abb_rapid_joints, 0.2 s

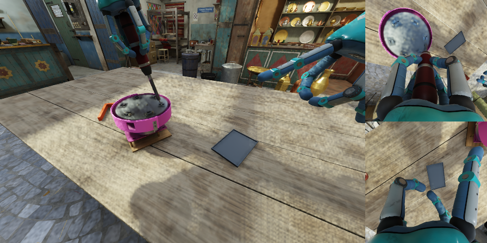R joints 47 53 -36 121 86 -94 73, 380 -181 225, -3 33 -94, 99 -8 -6, 8, tips 0 -11 111, 91 0 113, 0 11 111, -95 0 110. L joints 68 45 -44 94 -93 97 21, 494 162 286, 2 -25 -97, 79 -58 17, 23, tips 0 18 122, 19 0 122, 0 -18 122, -16 0 122. Torso joints 477. Base. Head 7 37. Camera 163 11 324, 79 10 -60, 13 -99 0
T_ROB_R: MoveAbsJ [47.4,52.5,-36.1,120.5,86.3,-93.7,72.9], vmax, fine, tool0;
T_ROB_R: g_MoveTo 8.1;
T_ROB_R: Set_thumb [0.0,-10.6,111.2];
T_ROB_R: Set_index [91.3,0.0,112.8];
T_ROB_R: Set_middle [0.0,10.9,111.0];
T_ROB_R: Set_ring [-94.9,0.0,109.8];
T_ROB_L: MoveAbsJ [68.3,45.0,-43.9,94.0,-93.3,97.4,21.1], vmax, fine, tool0;
T_ROB_L: g_MoveTo 22.9;
T_ROB_L: Set_thumb [0.0,18.4,121.9];
T_ROB_L: Set_index [19.4,0.0,122.5];
T_ROB_L: Set_middle [0.0,-17.9,122.1];
T_ROB_L: Set_ring [-15.9,0.0,122.5];
Set_torso [476.6];
Set_base [0.0,0.0,0.0];
Set_head [7.2,36.7];

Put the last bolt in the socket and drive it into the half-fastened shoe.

T_ROB_R: MoveAbsJ [56.1,55.3,-40.6,122.8,88.8,-99.2,78.6], vmax, fine, tool0;
T_ROB_R: g_MoveTo 8.3;
T_ROB_R: Set_thumb [0.0,-10.4,110.7];
T_ROB_R: Set_index [95.8,0.0,108.4];
T_ROB_R: Set_middle [0.0,11.5,111.6];
T_ROB_R: Set_ring [-96.5,0.0,108.8];
T_ROB_L: MoveAbsJ [74.9,44.4,-49.6,82.5,-94.0,101.0,13.7], vmax, fine, tool0;
T_ROB_L: g_MoveTo 7.7;
T_ROB_L: Set_thumb [1.0,-7.4,105.6];
T_ROB_L: Set_index [-16.6,4.0,95.4];
T_ROB_L: Set_middle [5.0,13.2,100.9];
T_ROB_L: Set_ring [15.0,4.0,101.2];
Set_base [-0.1,0.0,0.0];
Set_head [7.1,36.7];
